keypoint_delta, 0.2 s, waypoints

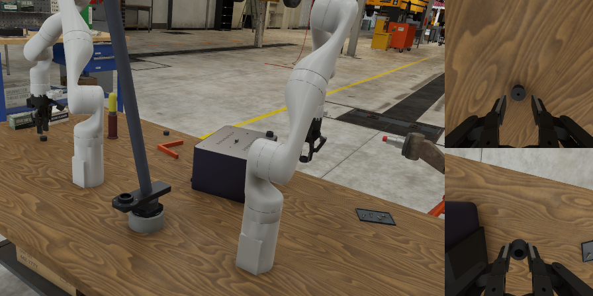R 344 493 1333, 0 100 0, 92 0 -38, 27. L -694 569 1582, 0 100 0, -7 0 -100, 42. Camera 627, 3 35 94, 100 -10 0

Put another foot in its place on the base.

R465469521511499494489499503 L500500500
